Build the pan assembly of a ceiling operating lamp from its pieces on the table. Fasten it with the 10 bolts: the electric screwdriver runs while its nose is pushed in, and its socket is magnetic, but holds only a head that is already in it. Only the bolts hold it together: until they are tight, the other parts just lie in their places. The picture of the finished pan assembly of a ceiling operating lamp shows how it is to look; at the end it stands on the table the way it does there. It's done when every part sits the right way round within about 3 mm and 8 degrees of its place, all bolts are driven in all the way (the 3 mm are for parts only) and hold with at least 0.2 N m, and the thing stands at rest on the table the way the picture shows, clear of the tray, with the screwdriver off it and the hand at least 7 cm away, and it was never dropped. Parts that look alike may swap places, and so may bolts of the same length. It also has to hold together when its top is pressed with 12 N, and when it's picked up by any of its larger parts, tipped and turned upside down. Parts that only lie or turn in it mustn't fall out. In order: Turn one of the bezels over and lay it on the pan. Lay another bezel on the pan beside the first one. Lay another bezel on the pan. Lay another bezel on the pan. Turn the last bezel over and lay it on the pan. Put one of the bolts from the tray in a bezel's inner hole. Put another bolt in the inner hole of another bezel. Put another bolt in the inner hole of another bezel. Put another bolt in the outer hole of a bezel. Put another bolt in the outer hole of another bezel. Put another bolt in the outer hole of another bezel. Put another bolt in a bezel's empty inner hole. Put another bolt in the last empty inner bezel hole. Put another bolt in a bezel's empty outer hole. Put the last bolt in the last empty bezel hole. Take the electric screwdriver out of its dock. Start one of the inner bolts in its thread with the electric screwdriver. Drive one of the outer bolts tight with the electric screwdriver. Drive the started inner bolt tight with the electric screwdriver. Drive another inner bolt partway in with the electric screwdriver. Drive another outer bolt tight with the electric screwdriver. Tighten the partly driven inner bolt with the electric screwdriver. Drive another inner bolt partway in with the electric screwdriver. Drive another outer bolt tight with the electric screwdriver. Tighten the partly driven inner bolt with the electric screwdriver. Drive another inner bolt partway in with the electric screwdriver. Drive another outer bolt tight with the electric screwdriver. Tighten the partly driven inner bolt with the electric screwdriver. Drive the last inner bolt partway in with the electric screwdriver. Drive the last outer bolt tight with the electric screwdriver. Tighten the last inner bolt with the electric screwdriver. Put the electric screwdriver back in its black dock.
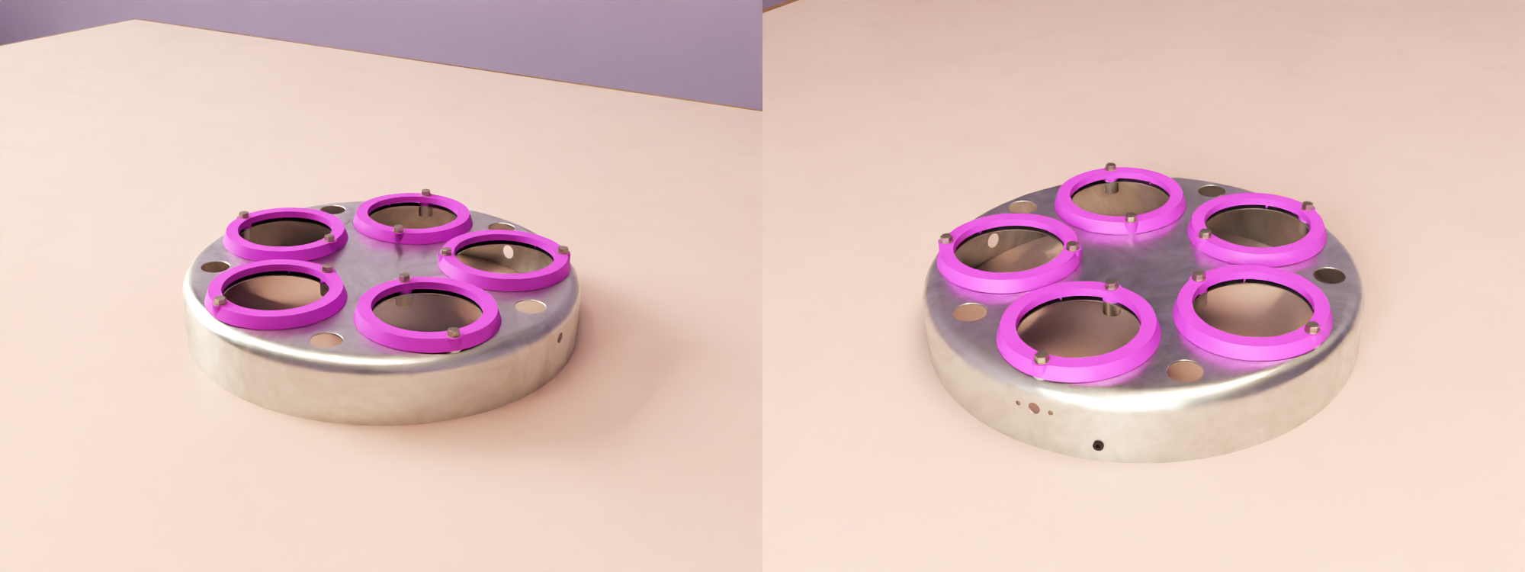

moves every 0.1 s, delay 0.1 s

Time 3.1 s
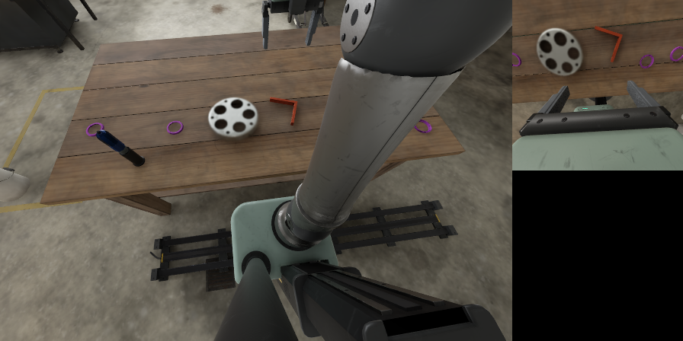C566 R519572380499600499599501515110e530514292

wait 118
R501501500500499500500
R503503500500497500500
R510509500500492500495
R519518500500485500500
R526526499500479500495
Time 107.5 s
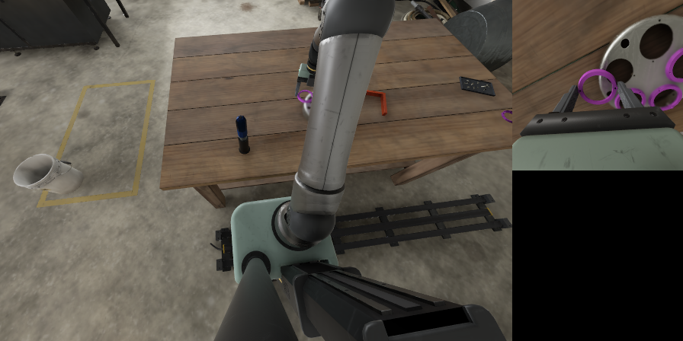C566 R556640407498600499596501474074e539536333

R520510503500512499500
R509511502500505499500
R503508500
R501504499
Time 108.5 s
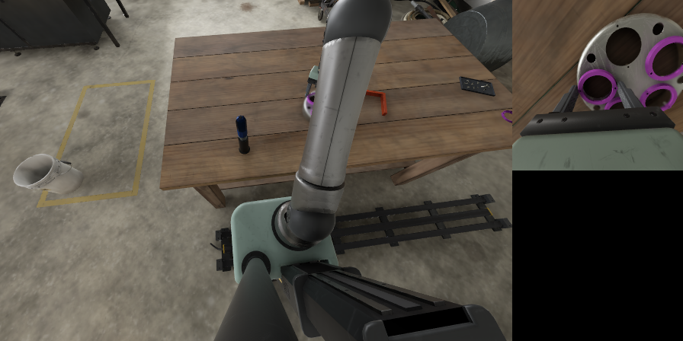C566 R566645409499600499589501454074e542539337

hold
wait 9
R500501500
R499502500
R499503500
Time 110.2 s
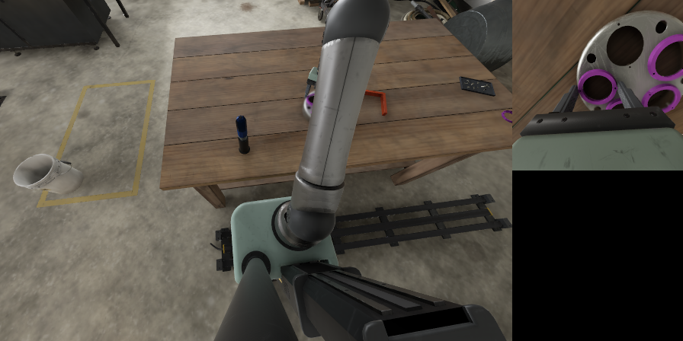C566 R565647409499600499588501453074e541540337

hold
hold
hold
hold
hold
hold
hold
hold
hold
hold
hold
hold
hold
hold
hold
hold
R501500500
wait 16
R500500500500500500512
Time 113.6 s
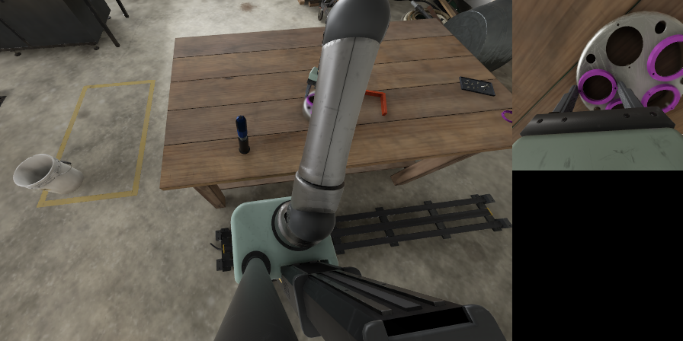C566 R566647409499600499588501453074e542540337

hold
hold
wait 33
R500498500
R501495500
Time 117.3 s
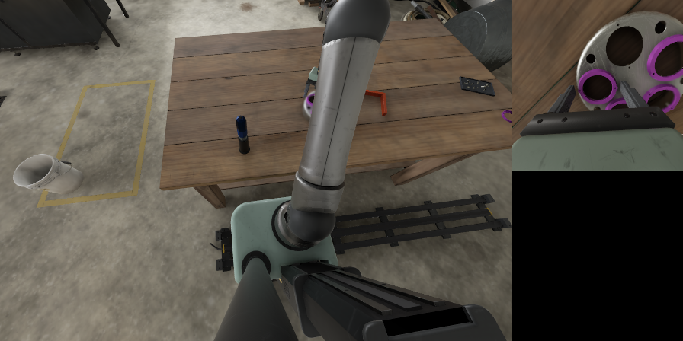C566 R566647409499600499588501453086e542540337

R501486500
R501477500
R501470499
R500469499
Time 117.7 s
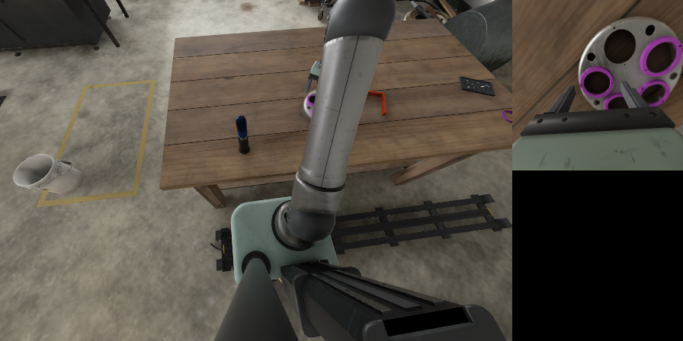C566 R566639409499600500588501453086e541538335

R500477500
R500487501
hold
hold
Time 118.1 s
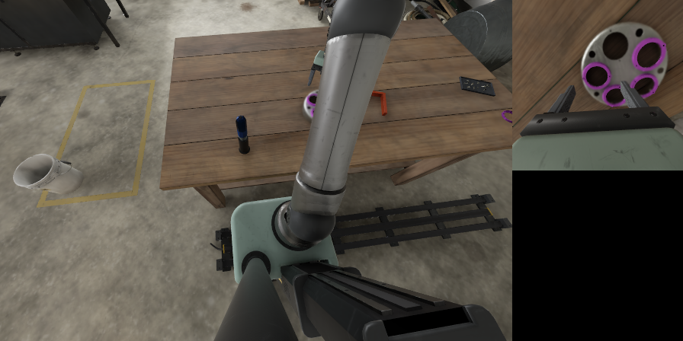C566 R566630409499600500588501453086e541535331

hold
R500500500
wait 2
B500496500
B500489500
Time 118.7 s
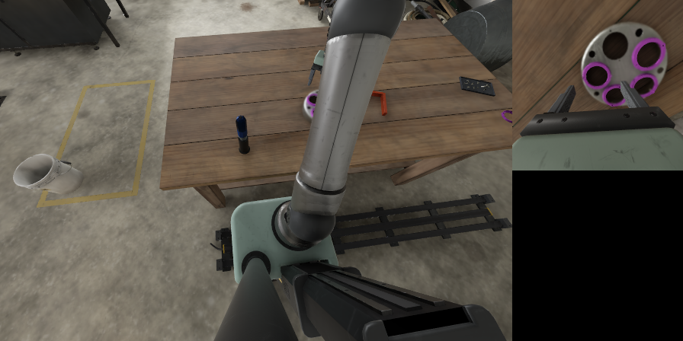C566 R566630409499600499588501453086e541535331

B500481500
B500474500
R500500500 B500467500
B500461500
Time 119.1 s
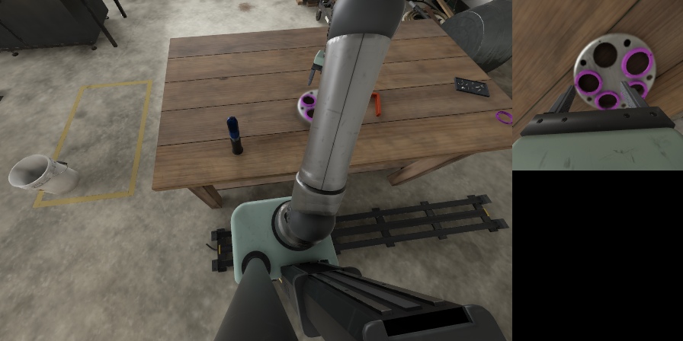C566 R566630409499600499588501453086e539535331

B499455500
B499450499
B500445499
B500441500
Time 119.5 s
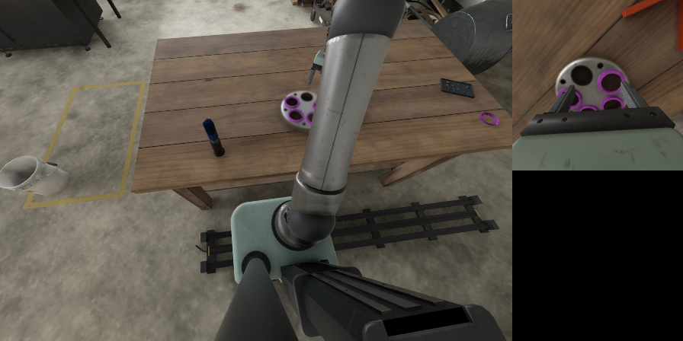C566 R566630409499600499588501453086e541534331

B500437500
B500434500
B500431500
B500430499
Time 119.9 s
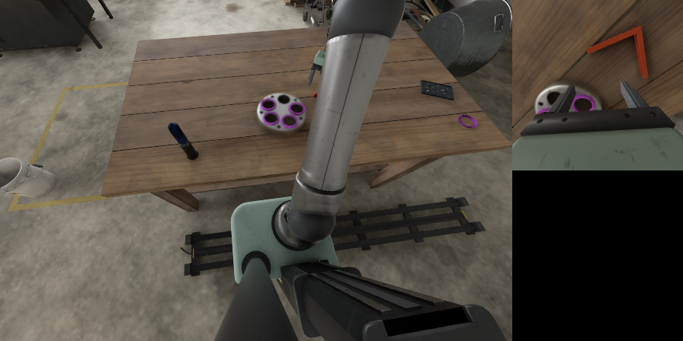C566 R566630409499600499588501453086e537535331

B500429499
B500430500
B500431500
B500432500
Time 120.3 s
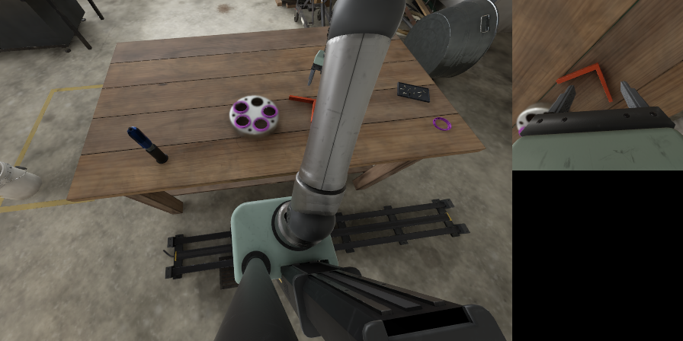C566 R566630409499600499588501453086e537535331

B500433499
B500436499
B500441500
B500445500
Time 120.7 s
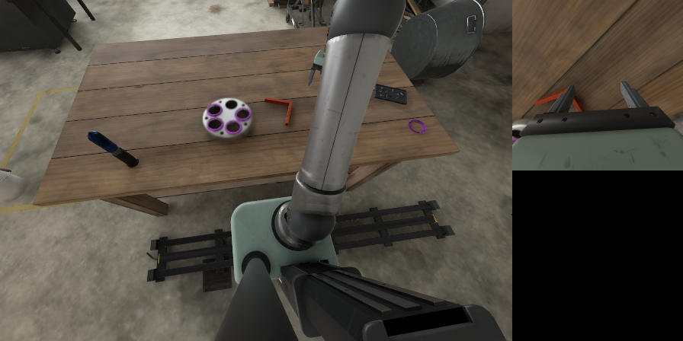C566 R566630409499600499588501453086e541535331

B500450500
B500455500
B500461500
B500467500
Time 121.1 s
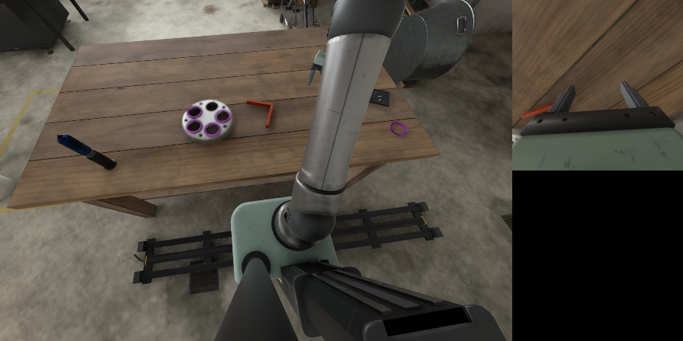C566 R566630409499600499588501453086e541535331

B500474500
B500482500
B500489500
hold
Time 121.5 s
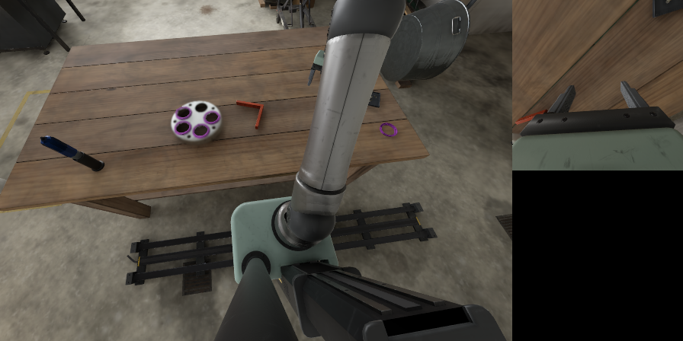C566 R566630409499600499588501453086e541535331

hold
hold
hold
hold
hold
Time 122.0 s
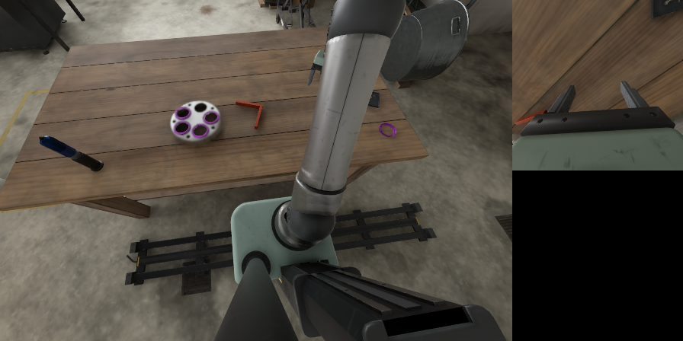C566 R566630409499600499588501453086e541535331

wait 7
R500500500500500500504
R502500499500499500500
R505501498500496500503
R513502493500490500500
R523503488500482500506
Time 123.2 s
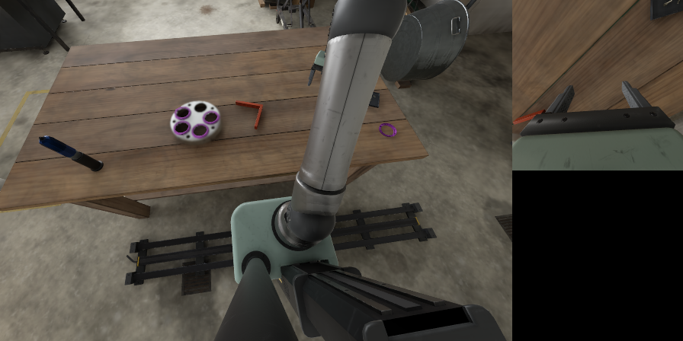C566 R567630408499600499589501455091e541534331

R533504483500475500500
R541505480500469500500
R543505478500467500500
R542504478500467500500
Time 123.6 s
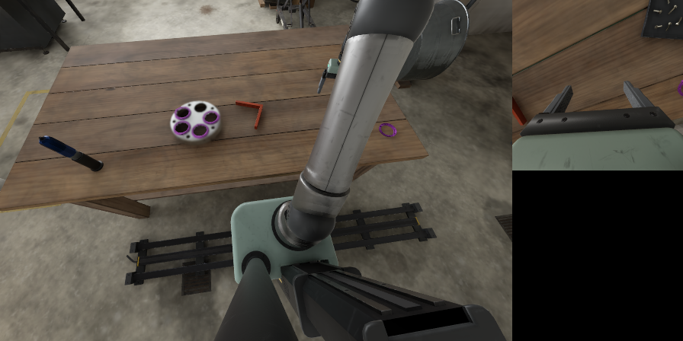C566 R581632400499600499600501490097e550533328

R541502479500466500500
R543501479500466500504
R544500480500466500500
R545500480500466500497
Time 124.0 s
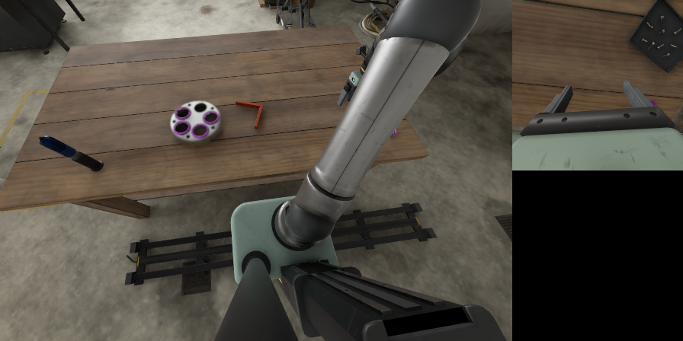C566 R600633390500600499591501540101e561533323

R544501479500466500500
R542502478500466499500
R542505478500466499500
R543509479500467500500
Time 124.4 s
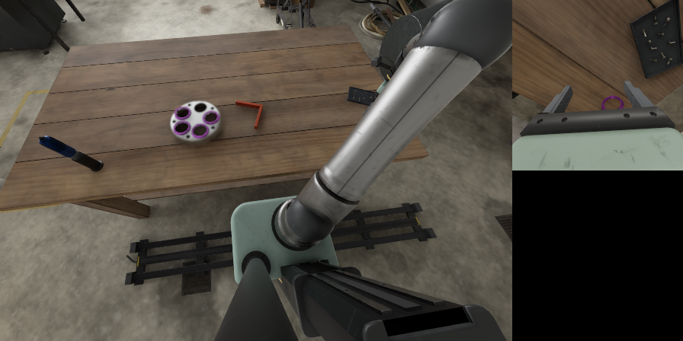C566 R621634380501600498559501581098e573534318

R542514480500469500500
R537518482500472500500
R527520487500478500500
R516520492500487500500
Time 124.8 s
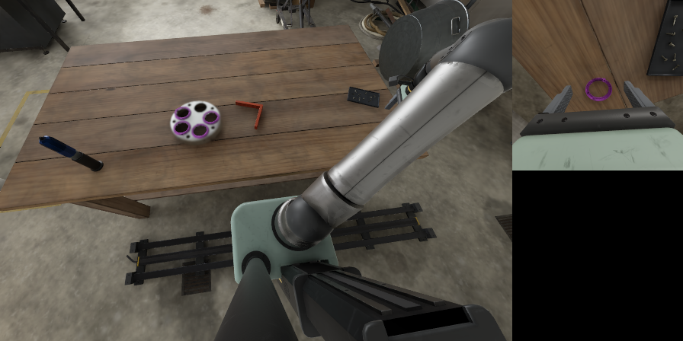C566 R640639371501600499516501599098e585540314

R506516497500494500500
R502509500
R500504500
hold
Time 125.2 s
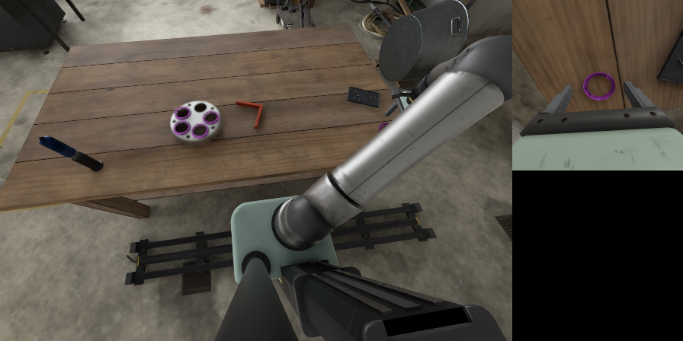C566 R645646369501600499503501600098e590544314

hold
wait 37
R500499500
R500498499
R500493500
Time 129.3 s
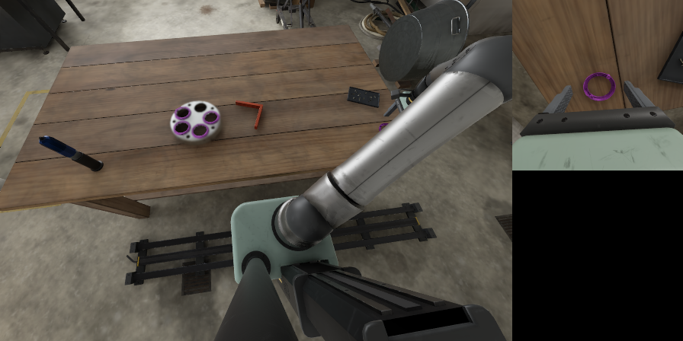C566 R644646369501600499503501600098e590544314

R499487500500501500500
R499483501500505500500
R501482500500511500500
R502487500500519500500
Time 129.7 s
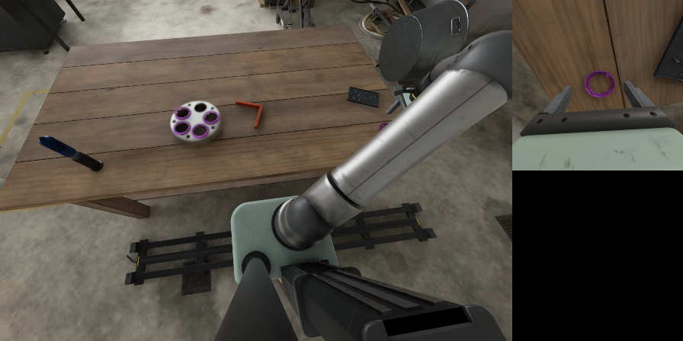C566 R644641369501600499506501600098e588542313

R501494500500526500500
R501499501500530500500
R502501500500532500500
R502501500500532500500
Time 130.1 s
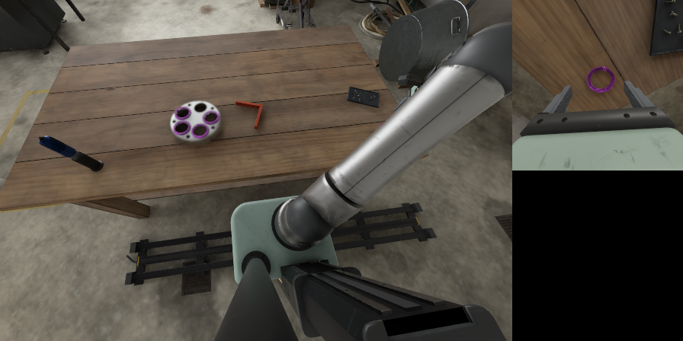C566 R644638369501600499542501591098e586541314

R503501500500532500500
R503501500500532500500
R502502500500532500500
R502502500500531500500
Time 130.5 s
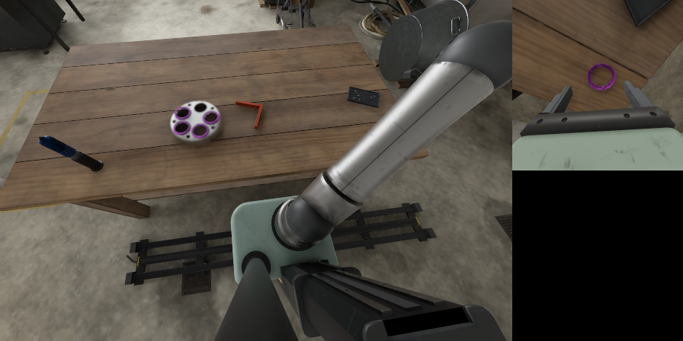C566 R644638369500600499584501555098e583541318

R502502499499531500500
R502501499500532500500
R502501500500532500500
R503501500500532500500
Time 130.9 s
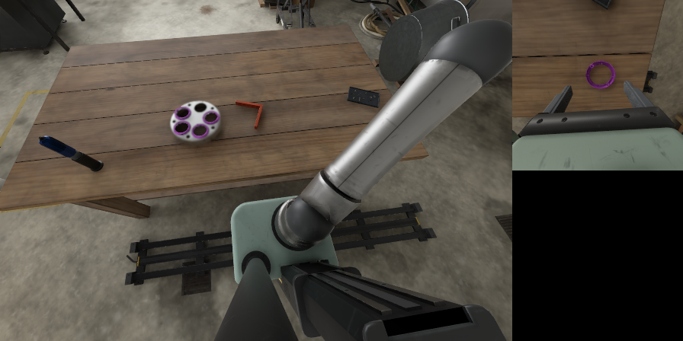C566 R644639370499600499599501515098e582542320

R503502501500532500500
R502501500500532500500
R502501500500532500500
R502503501500529500500
